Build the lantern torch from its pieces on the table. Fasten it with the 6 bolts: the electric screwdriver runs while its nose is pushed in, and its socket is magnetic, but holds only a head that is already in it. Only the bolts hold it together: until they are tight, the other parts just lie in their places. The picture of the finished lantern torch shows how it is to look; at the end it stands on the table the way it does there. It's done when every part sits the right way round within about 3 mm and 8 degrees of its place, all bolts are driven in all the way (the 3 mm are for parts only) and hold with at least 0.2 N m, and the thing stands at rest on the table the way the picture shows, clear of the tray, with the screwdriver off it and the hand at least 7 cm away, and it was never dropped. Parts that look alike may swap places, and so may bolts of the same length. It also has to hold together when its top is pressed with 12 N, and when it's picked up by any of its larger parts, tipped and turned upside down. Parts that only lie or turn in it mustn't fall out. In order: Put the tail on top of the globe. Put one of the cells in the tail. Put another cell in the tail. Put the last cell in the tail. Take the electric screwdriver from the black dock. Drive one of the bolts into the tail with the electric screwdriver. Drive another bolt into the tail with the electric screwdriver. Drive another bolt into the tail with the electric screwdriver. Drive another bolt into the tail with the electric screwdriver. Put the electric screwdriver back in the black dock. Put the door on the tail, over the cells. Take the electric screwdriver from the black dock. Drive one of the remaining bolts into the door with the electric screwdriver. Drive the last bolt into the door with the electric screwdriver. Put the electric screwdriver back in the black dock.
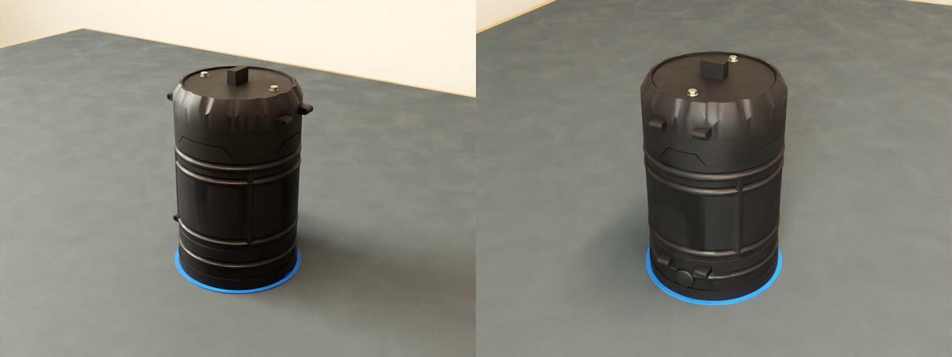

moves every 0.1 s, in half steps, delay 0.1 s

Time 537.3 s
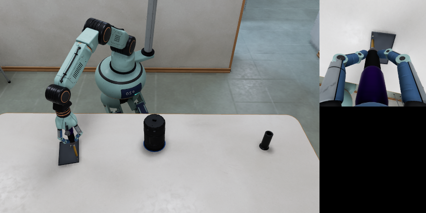C542 R399742467504600495402505519022t500480646i517509646m485508645e430648543

R478504541465494483500t503532480
R474512549461494480500t503532480
R472516549459494480500t503531480
R474518545461494482500t503531480
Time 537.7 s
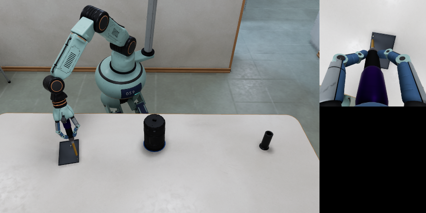C542 R395744475517594469403522512022t500480646i517510646m485508645e426638553

R476524543461494482500t503532480i462474463
R476530541459494482500t502532480
R478534539459494482500t502532480
R481538535459496482500t503531480i463474463
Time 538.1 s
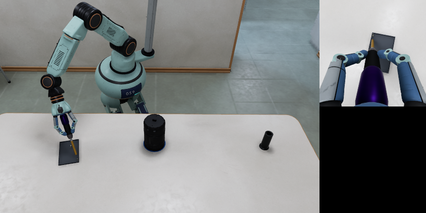C542 R390750484530577444407536499022t500480646i517509646m485508645e418637558

R481540531461496484500t503531481
R483538527463496487500t502531480
R487530520470498491500t502532480
R491526516478498493500t502532480
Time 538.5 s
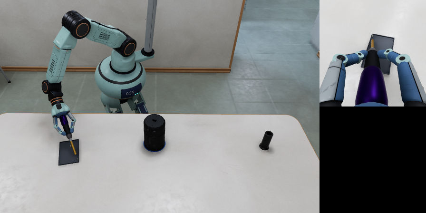C542 R387757489539554426411543485022t500480646i517509646m485508645e403647557

R496518510484498493500t502531480
R498510504490500496500t502531481
R498504502t502531480
Rt502532480
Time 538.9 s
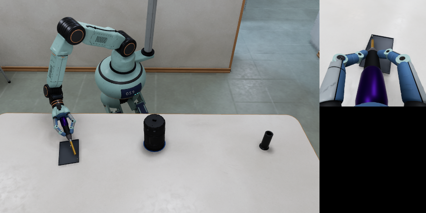C542 R386760491541545421413545480022t500480646i517509646m485508645e396654556

Rt502532480
Rt502532480
Rt502531481
Rt502531481
Rt502532480
Rt502532480m529483477
Rt502532480
Rt502531480
Rt502532480i463474464
R502500500t502532480
R506504496t502532480
R510508490t502532480
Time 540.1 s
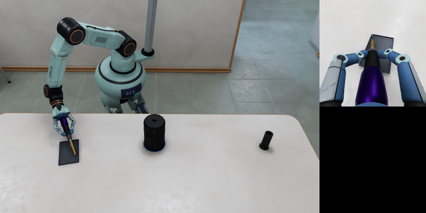C542 R386761491541545421413545480022t500480646i517509646m485509645e396655556

R510508490t502532480
R510506492t502531480
R510506492t502531481i463475465m529482477
R510504492500500500500t503531481
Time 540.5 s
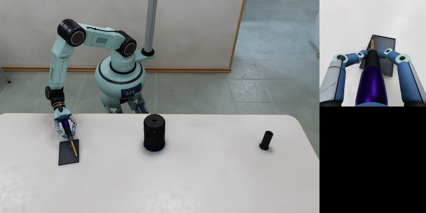C542 R388762489541545421413545480022t500480646i517509646m486509645e397656554

R508500492t503532480
R506500494t502533479
Rt503533479
Rt503532479
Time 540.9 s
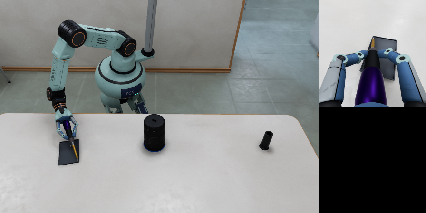C542 R389763488541544420413545480022t500480646i517509646m486509645e398656553

Rt503532480
Rt503532480
Rt503532480
Rt503532479
R502500498t503532479
R502500496t503532479
R502500494t503532480
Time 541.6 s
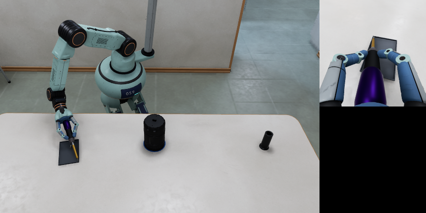C542 R389763487541544420413545480022t500480646i517509646m486509645e398656553

R502498494t503532480
R502498494t503532480
R502498494t503532480
R500498500500500500500t503531480
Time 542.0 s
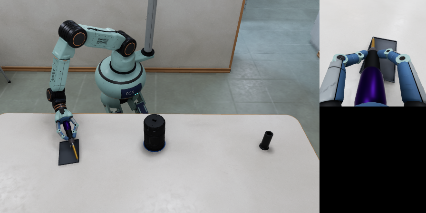C542 R390763486541544420413545480022t500480646i517509646m486509645e398657552

R500500502t503531480
Rt503531480m529481476
Rt503532480
Rt503532480
R500498500502498500500t503531480
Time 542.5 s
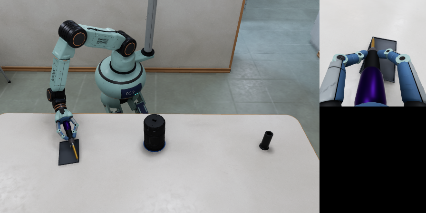C542 R390763486541544420413545480022t500480646i517509646m485509645e398657552

Rt503531480
Rt503531480
Rt503532480
Rt503532480
Rt503531480
Rt503531480
R502500500502500496500t503531480
R502500500507506486500t503532480
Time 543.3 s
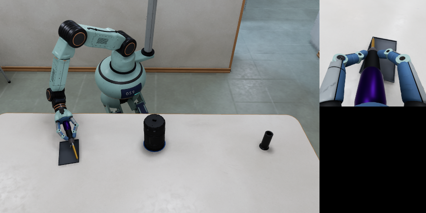C542 R389763486541544420413545480022t500480646i517509646m485509645e398656553

R502500500511510478500t503532479
R504500498513512476500t503532480
R504500500513512474500t503532480
R502500500513512474500t503531480
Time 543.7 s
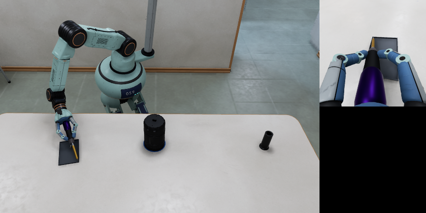C542 R390763486541544420418555488022t500480646i517509646m485509645e398657552

R502500498513512474500t503532479
R502498498513514474500t503532480
R502498500513514474500t503532480
R502500500513512472500t503531480
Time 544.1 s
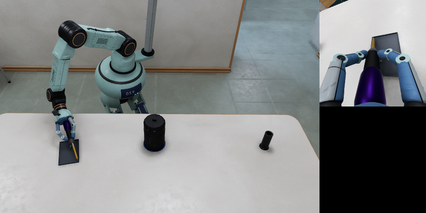C542 R390763486541543420429571502022t500480646i517509646m485509645e398657552

R502500500513512474500t503531481
R502500498513512476500t503531481
R502498498511510482500t503531481
R502500500506504490500t503531481
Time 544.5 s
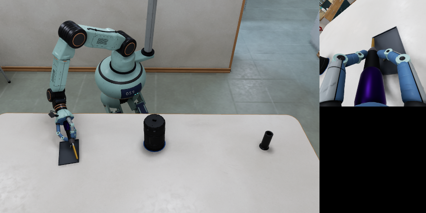C542 R390762486542543420445582515022t500480646i517509646m485509645e398657552

Rt503531481
R500500500t503531481
Rt503531481
Rt503531481
Rt503531481
Rt503531481
